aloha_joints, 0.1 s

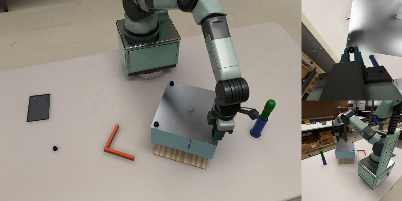R joints -24 54 -26 67 23 64 100, 603 79 238, 0 0 -100, -97 22 0, 18. Camera 1046 -285 1085, -60 17 -78, 27 96 0
[-0.413, 0.935, -0.454, 1.168, 0.395, 1.119, 1.747, 0.19]

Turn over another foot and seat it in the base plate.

[-0.411, 0.952, -0.448, 1.179, 0.401, 1.092, 1.743, 0.16]
